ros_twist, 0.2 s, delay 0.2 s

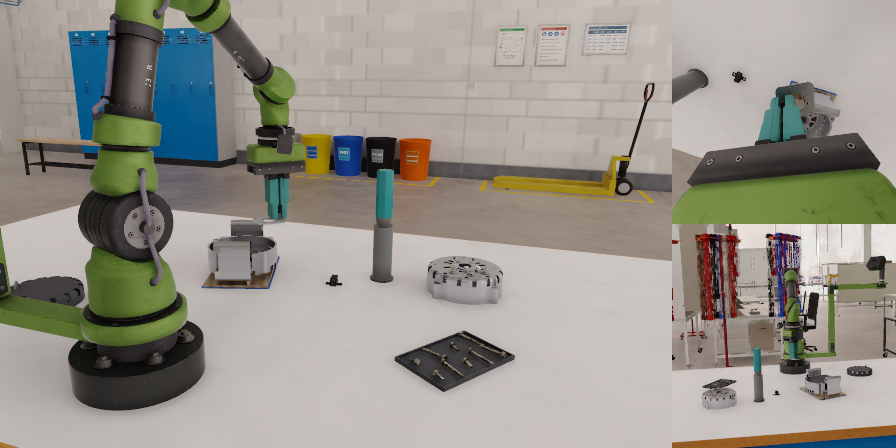R 330 -51 157, 0 0 -100, -72 69 0, 7. Camera -504 -452 383, 91 31 -26, 33 -94 1

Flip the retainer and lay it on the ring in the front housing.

twist: {linear: {x: 0.060, y: 0.081, z: -0.010}, angular: {x: 0.00, y: 0.01, z: 0.70}}
gripper: {position: 0.000}
